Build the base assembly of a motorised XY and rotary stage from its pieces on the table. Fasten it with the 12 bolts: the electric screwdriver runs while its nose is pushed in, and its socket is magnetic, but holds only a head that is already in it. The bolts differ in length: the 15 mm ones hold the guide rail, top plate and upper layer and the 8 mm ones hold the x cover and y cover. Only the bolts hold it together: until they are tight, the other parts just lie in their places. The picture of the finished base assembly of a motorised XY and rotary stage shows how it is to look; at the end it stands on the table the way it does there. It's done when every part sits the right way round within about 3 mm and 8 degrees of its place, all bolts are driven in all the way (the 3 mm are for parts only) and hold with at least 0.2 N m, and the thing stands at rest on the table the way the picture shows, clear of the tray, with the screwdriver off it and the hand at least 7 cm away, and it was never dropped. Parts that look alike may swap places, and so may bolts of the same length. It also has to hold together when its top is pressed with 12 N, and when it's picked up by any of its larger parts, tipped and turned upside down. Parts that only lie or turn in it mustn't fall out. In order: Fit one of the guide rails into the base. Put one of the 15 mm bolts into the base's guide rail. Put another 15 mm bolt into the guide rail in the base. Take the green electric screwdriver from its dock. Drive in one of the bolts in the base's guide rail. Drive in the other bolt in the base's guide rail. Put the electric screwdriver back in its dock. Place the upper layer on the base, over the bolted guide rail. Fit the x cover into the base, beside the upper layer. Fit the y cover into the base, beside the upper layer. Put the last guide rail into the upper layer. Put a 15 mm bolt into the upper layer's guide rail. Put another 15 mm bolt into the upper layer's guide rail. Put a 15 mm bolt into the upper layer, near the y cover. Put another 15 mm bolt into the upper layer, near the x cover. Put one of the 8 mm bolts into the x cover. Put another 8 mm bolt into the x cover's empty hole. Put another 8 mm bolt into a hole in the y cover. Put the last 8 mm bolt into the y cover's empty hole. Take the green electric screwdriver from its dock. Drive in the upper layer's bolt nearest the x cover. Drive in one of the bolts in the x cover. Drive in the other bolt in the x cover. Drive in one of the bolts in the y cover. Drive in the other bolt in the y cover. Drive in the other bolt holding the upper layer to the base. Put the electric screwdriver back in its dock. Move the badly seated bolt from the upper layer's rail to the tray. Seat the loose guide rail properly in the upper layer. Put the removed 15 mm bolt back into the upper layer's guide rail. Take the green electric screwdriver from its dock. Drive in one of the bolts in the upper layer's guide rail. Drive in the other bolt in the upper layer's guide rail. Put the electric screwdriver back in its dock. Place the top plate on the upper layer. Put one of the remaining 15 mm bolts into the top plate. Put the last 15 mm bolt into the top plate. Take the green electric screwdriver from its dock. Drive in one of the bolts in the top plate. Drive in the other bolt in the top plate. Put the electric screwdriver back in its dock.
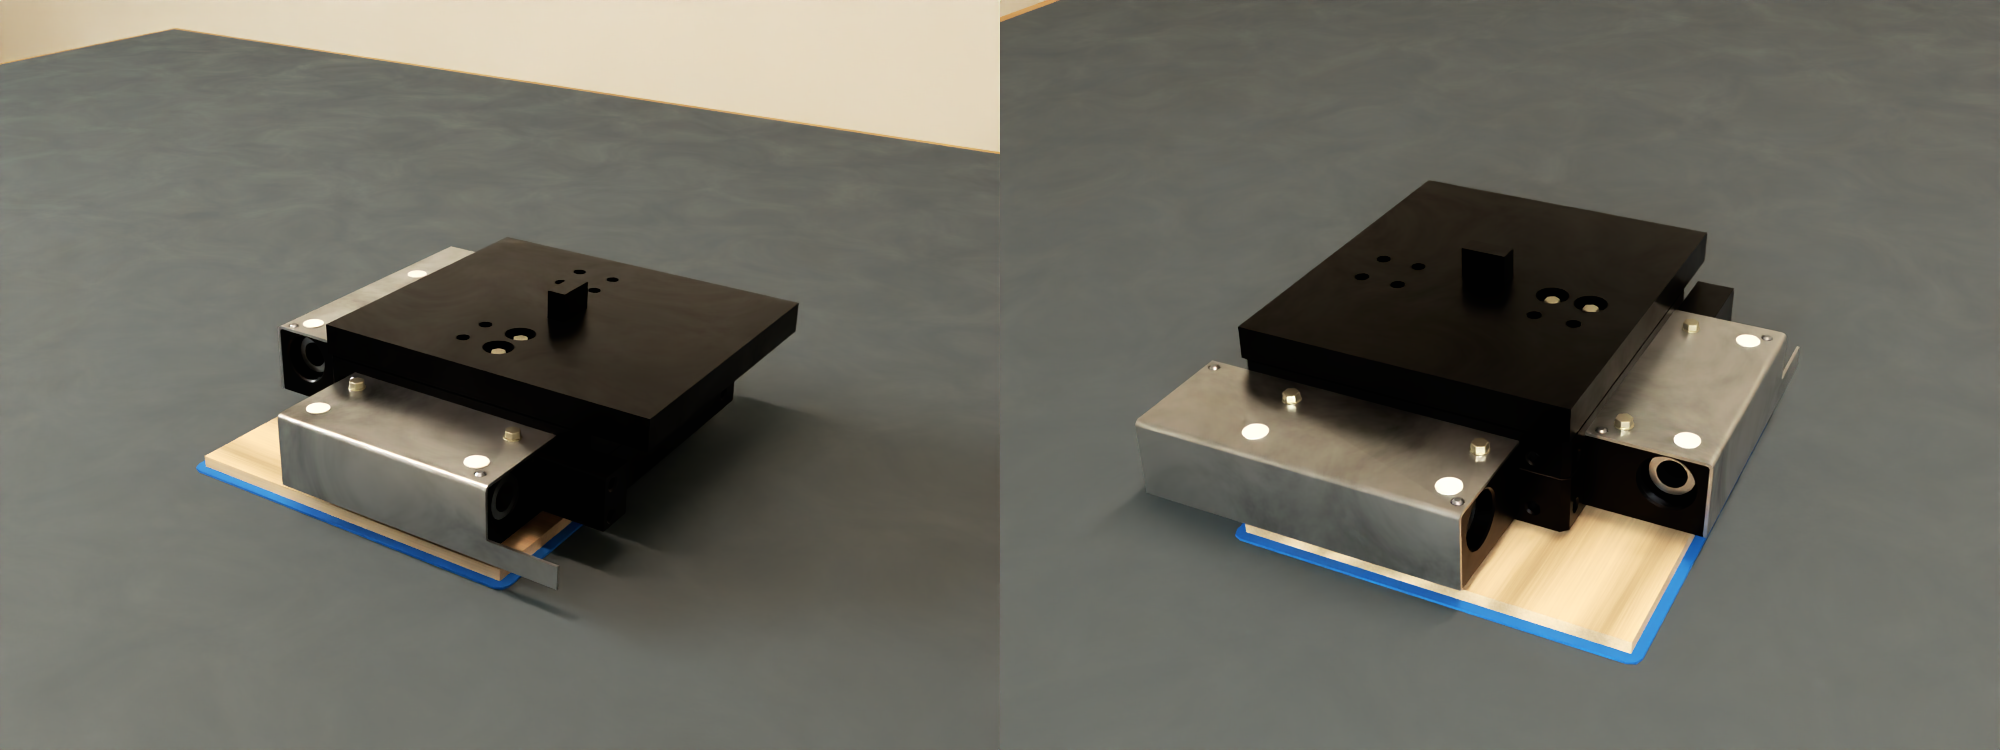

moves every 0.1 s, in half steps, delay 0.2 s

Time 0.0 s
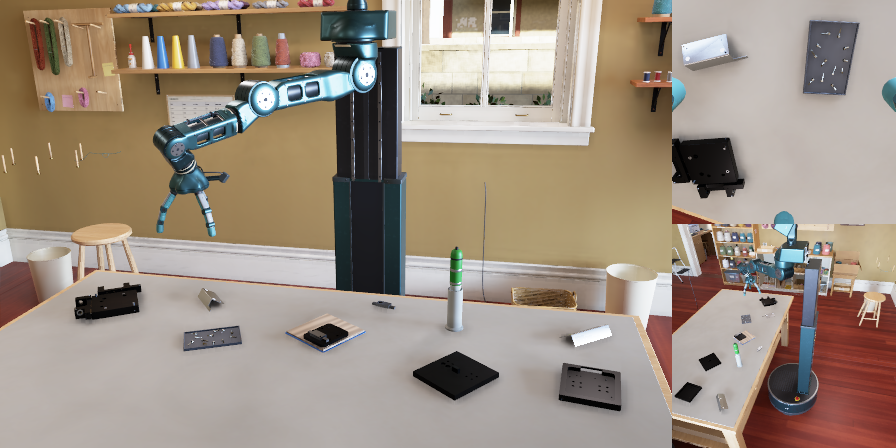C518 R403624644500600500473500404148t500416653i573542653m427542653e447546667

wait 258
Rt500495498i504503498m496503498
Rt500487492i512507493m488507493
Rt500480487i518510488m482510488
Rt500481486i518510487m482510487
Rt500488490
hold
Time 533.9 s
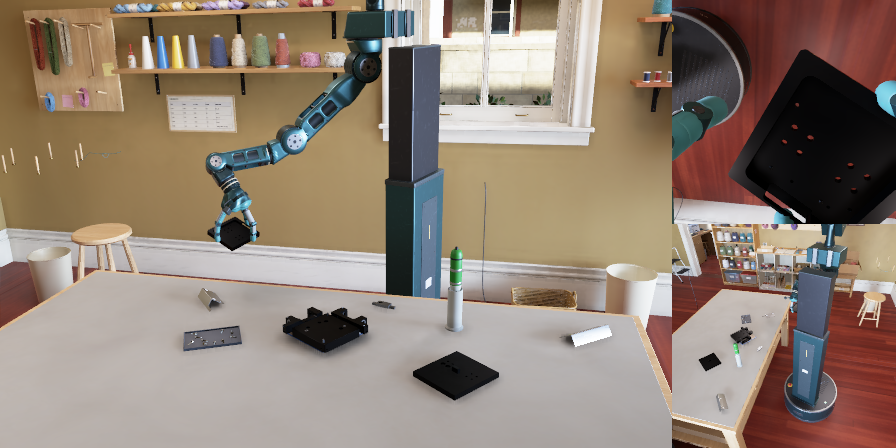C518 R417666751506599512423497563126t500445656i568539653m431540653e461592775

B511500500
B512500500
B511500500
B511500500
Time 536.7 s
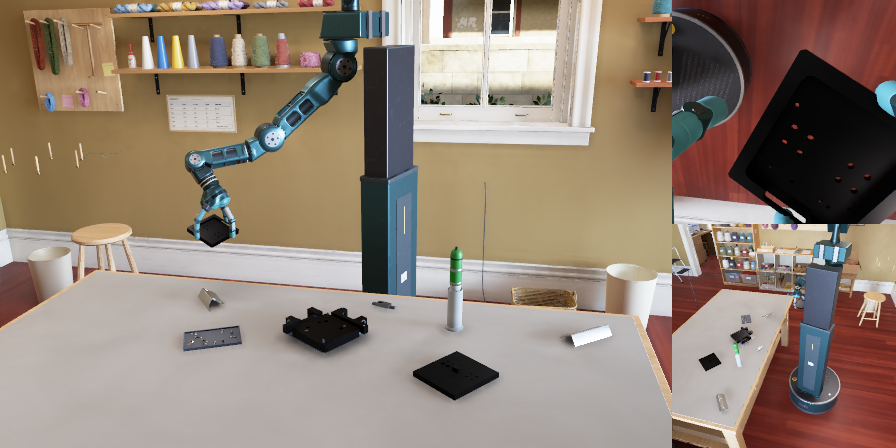C518 R399665758505599512419496559126t500445656i568539653m431540653e441592784

R511498475500494500500 B523501546
R514496477501494502500 B526501552
R513496478501494502500 B529502557
R513498481500494500500 B531502563
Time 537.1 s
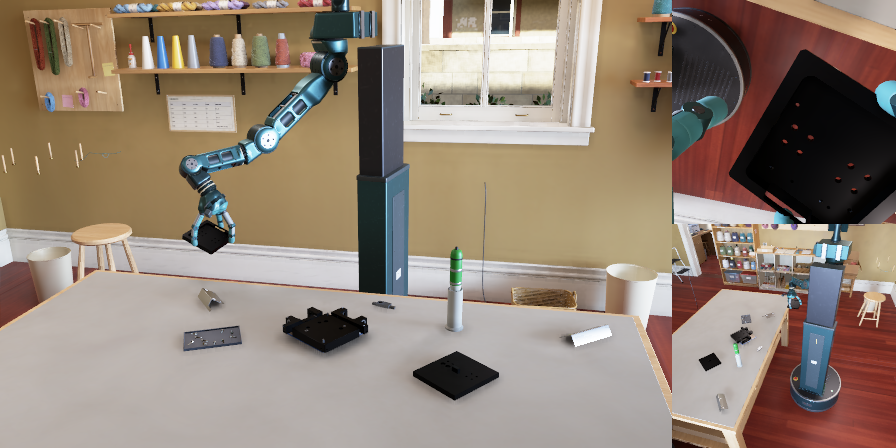C518 R399666743503599513411497546126t500445656i568539653m431540653e437591776

R511500482500494500500 B533502567
R511498485 B535503571
R513498483500496502500 B537503577
R514498484500494500500 B539503579
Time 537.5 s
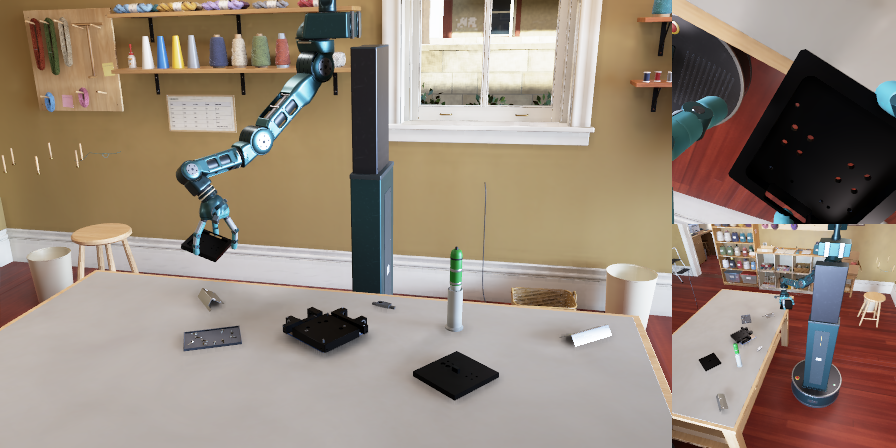C518 R402666725500599513403497525126t500445656i568539653m431540653e432591765

R511498489 B540503581
R510498492500496500500 B542504585
R510500494 B542504588
R511498493500498502500 B543504588
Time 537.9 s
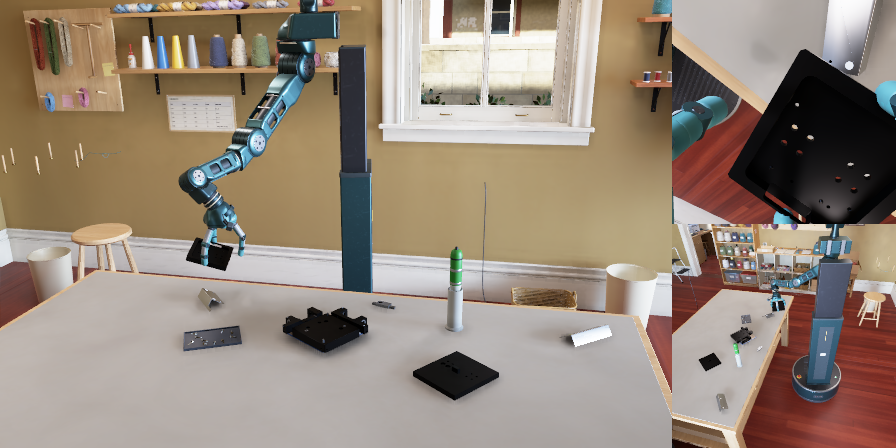C518 R410666705497599513400497500126t500445656i568539653m431540653e428590751

B543504588
R504498499 B544504589
R502498499 B543504588
R500498500 B542504587
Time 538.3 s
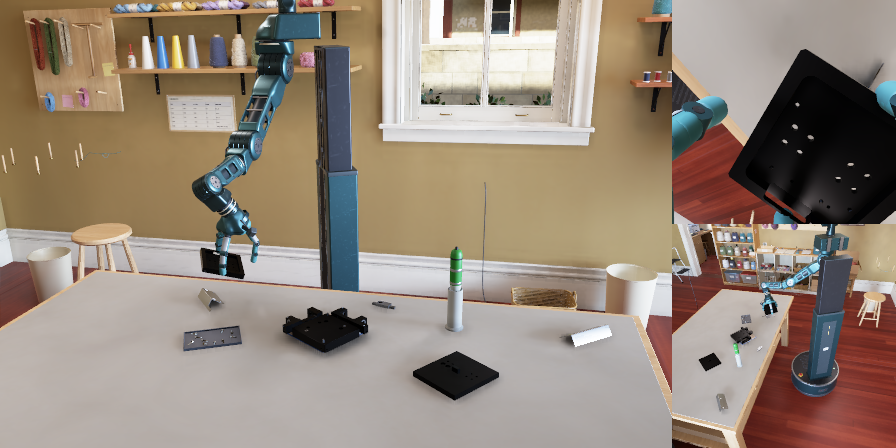C518 R423666687493599511404496473126t500445656i568539653m431540653e428590737

R498498499 B542504586
B541504584
R494498499 B539504580
R491498499500502500500 B538504577
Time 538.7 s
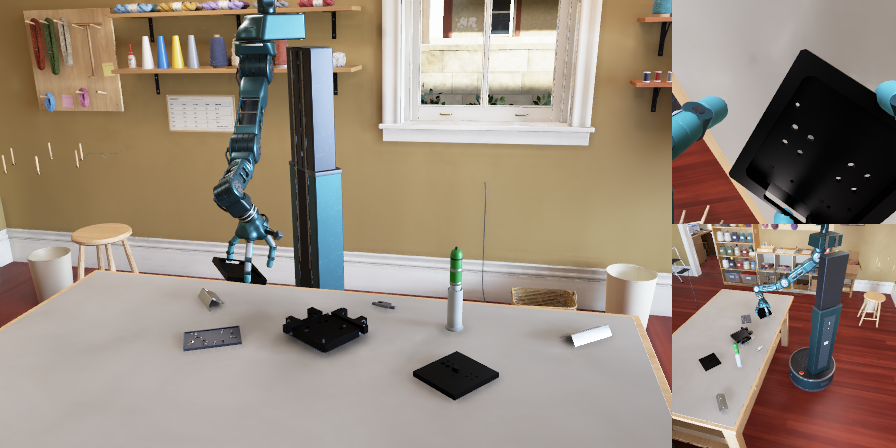C518 R437666674490599509414496449126t500445656i568539653m431540653e430590723

R487498500500504500500 B536503572
R486498498499504501500 B535503568
R483498497500504503500 B532503563
R483496496499504501500 B529503558
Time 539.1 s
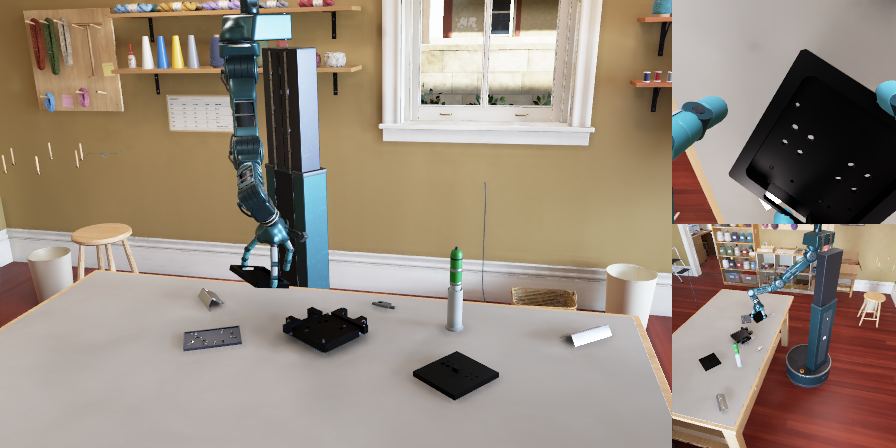C518 R452666665489599507427497432126t500445656i568539653m431540653e433590711

R482496494500504500500 B527502552
R479498496500506500500 B524502545
R477496491498506501500 B522502539
R474500493498506501500 B518501533
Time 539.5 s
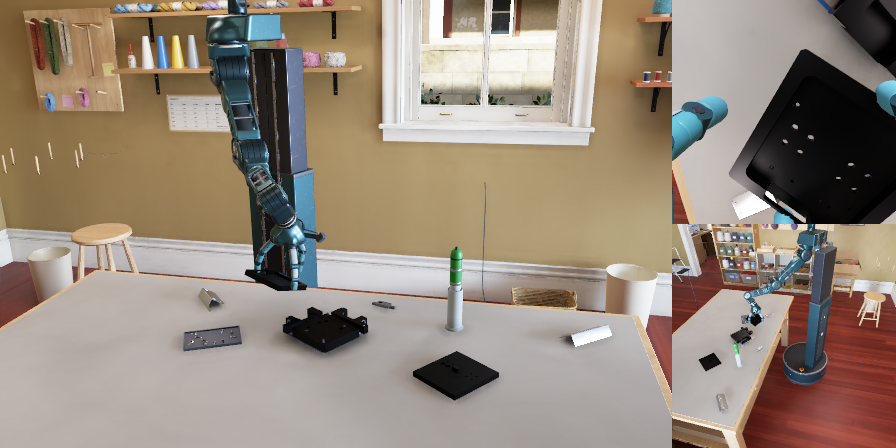C518 R462666659488599505438497421126t500445656i568539653m431540653e437590703

R476498491498506501500 B515501527
R478498494500506500500 B511501522
R479496495500506500500 B508501517
R478496493 B505501511
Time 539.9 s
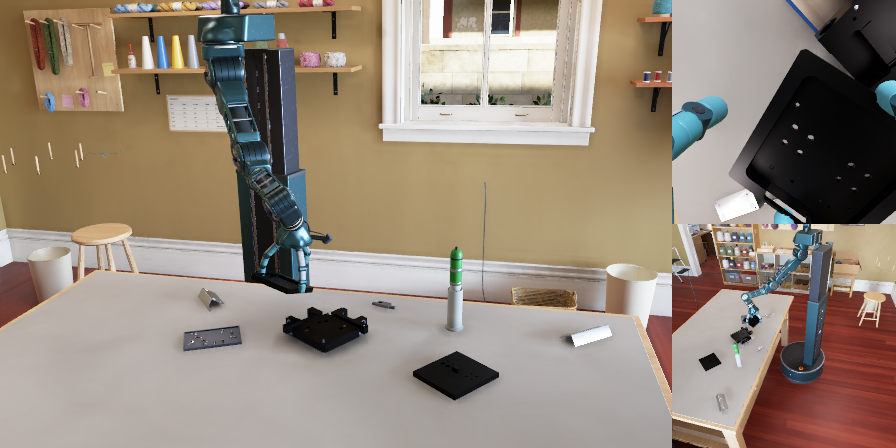C518 R465666655487599504443496418126t500445656i568539653m431540653e438591697

R478496493498504501500
R479498493498506501500
R482498496
hold
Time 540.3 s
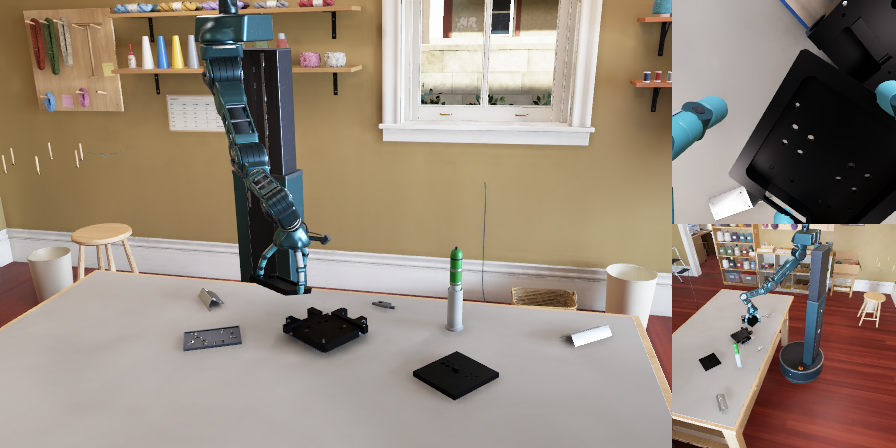C518 R463666652488599504443497418126t500445656i568539653m431540653e436592695

R497498499
hold
R497498499
R497496499500502500500
